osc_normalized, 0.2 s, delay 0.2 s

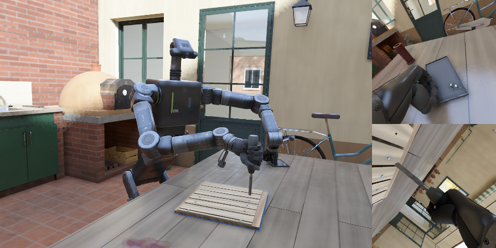R 709 -155 936, 76 -65 -9, 63 76 -15, 0, tips 35 63 103, 20 37 70, 5 35 70, -9 31 65, -21 29 63. L 398 431 759, 7 25 -97, 85 -52 -7, 0, tips 18 -38 106, 19 -51 108, 7 -44 63, -10 -41 57, -22 -41 52. Base. Camera 1284 -922 1198, -77 62 -14, 62 78 3

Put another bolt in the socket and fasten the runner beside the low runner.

[0.001, 0.004, 0.008, 0.000, 0.000, 0.000, 1.00, 0.000, 0.000, 0.000, 0.000, 0.000, 0.000, 0.005, -0.006, -0.012, 0.000, 0.000, 0.000, 0.000, 0.000, 0.000, 0.000, 0.001, 0.020, 0.000, 0.000, 0.000, 1.00, 0.000, 0.000, 0.000, 0.000, 0.000, 0.000, 0.000, 0.000, 0.000, 0.000, 0.000, 0.000, 0.000, 0.000, 0.000, 0.000, 0.000, 0.000]
